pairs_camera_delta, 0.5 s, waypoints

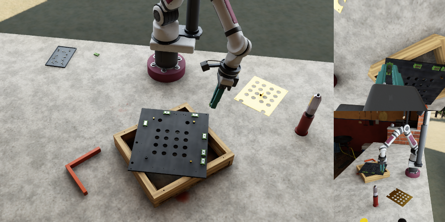R 165 -28 1159, -22 69 69, -5 70 -71, 12. Camera 966, 0 -68 -73

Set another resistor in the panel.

position x=-91 y=+6 z=+10 rotation rx=+2.6 ry=+13.9 rz=-8.5 grip=-12
